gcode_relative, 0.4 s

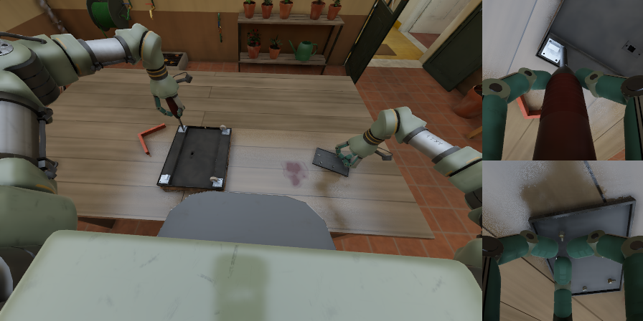R 500 -414 777, 5 9 -99, -44 89 6, 11, tips 0 -14 133, 12 7 133, -11 7 132. L 593 306 918, 0 -1 -100, -49 -87 1, 25, tips 0 22 145, 15 -11 145, -18 -8 145. Base. Camera 95 4 1365, 53 4 -85, 7 -100 0

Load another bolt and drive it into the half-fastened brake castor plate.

T1 G91 G1 X-2.5 Y0.6 Z-8.5 A-0.3 B-0.4 C-2.9 S10.6
T2 G91 G1 X-0.1 Y-0.3 Z-6.0 A0.0 B0.0 C0.0 S9.9
